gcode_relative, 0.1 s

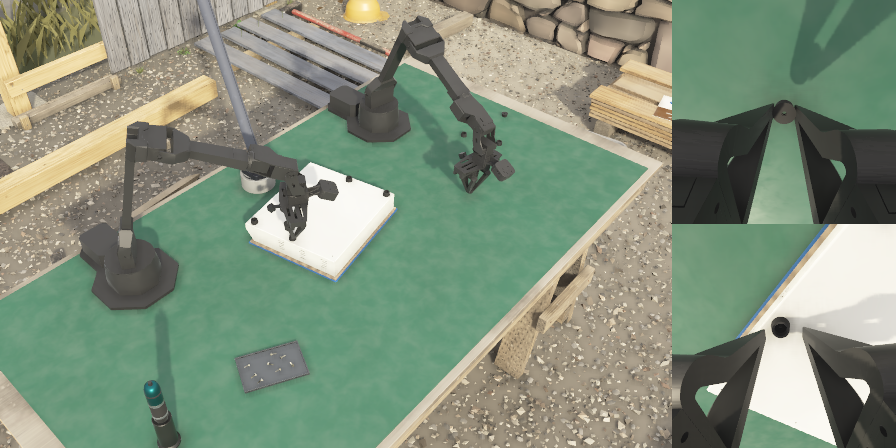R 294 -134 87, -5 3 -100, -83 55 6, 34. L 496 368 31, -2 -4 -100, 16 99 -5, 18. Camera 1256 -977 1271, -51 53 -67, 73 69 -1

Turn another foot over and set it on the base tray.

T1 G91 G1 X0.5 Y1.4 Z6.8 A2.9 B3.2 C0.2 S33.7
T2 G91 G1 X-5.5 Y-10.0 Z11.8 A-4.1 B1.3 C2.0 S14.0
